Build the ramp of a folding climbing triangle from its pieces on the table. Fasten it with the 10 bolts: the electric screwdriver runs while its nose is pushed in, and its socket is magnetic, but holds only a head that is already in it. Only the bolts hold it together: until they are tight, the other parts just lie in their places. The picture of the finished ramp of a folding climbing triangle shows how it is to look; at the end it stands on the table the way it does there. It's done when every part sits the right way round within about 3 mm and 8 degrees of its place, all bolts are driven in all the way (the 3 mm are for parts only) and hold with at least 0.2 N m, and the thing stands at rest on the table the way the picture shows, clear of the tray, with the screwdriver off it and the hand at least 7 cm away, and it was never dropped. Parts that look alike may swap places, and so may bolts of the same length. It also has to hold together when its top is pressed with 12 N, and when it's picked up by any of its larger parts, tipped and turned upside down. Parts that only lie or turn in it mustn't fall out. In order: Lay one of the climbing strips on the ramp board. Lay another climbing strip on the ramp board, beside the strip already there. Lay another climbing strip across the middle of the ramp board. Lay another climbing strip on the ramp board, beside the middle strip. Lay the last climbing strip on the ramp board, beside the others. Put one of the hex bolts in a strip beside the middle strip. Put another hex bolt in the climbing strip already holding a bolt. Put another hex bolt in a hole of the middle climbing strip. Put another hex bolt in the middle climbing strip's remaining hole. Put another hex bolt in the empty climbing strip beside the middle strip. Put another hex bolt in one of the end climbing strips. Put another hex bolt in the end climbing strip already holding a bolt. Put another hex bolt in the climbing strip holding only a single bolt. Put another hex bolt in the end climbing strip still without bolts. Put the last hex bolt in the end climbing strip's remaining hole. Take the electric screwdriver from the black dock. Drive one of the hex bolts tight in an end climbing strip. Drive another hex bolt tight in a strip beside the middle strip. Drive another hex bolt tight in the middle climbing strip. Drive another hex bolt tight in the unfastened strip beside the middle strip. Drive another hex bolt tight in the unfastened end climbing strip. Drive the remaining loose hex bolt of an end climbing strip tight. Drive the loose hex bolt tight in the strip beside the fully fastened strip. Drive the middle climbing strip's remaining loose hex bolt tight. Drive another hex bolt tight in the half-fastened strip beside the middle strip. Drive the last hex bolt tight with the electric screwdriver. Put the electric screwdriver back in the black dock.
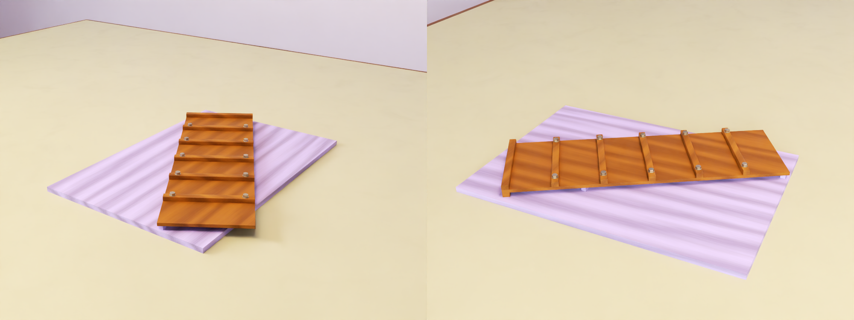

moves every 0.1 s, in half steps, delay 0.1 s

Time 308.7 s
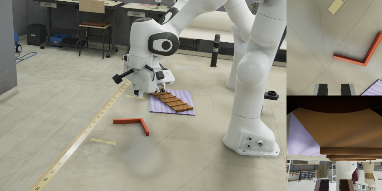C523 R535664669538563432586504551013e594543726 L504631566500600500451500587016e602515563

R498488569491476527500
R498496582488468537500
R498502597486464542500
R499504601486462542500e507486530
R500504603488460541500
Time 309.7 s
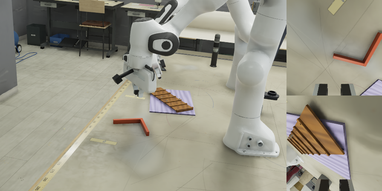C523 R534663719532573440513560579013e597537743 L504631566500600500451500587016e602515563

R495502602489458538500
R495502602491456538500
R496504604491456538500
R498506603491456538500
R498506603490456536500e499506530
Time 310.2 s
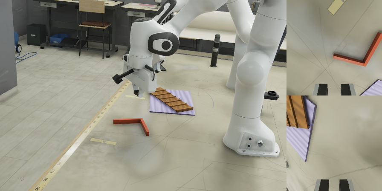C523 R533664746529578444459562567013e598537753 L504631566500600500451500587016e602515563

R496502604492456535500
R497502606492454535500
R496500608492454535500
R499502605494454534500
R499502607494452534500
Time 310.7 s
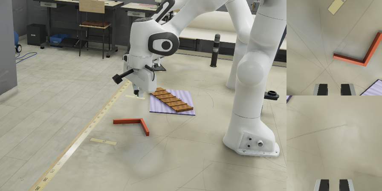C523 R532665775525583449418546535013e598539763 L504631566500600500451500587016e602515563

R498502603494452534500
R495502602495452532500
R495502600495452532500
R497502599495452532500
R498502599496454529500
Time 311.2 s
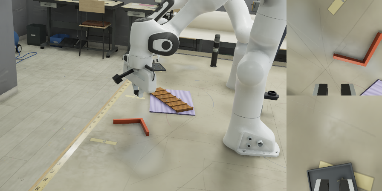C523 R531665802521587455402518490013e598544774 L504631566500600500451500587016e602515563

R498504591497456527500e497524533
R498510573498464522500
R499520554497474516500
R500532530499486509500
R502538510
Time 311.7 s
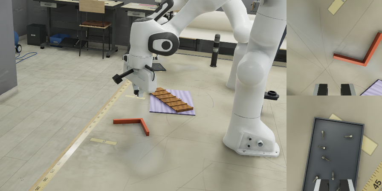C523 R531669819518589458408500461013e597551782 L504631566500600500451500587016e602515563

R501532502
R501522502
R500510500
R499504498
hold
